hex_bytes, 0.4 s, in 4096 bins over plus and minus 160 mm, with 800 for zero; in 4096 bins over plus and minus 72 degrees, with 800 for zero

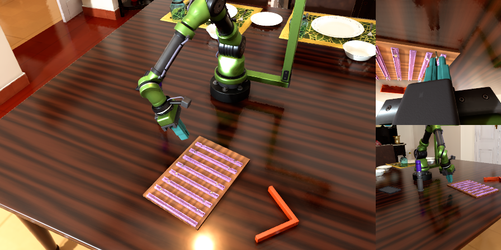R -47 757 776, 44 90 -6, 14 0 99, 5. Camera 819, -3 68 74, 100 4 0

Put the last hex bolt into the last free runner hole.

6A88158B585153285BF34
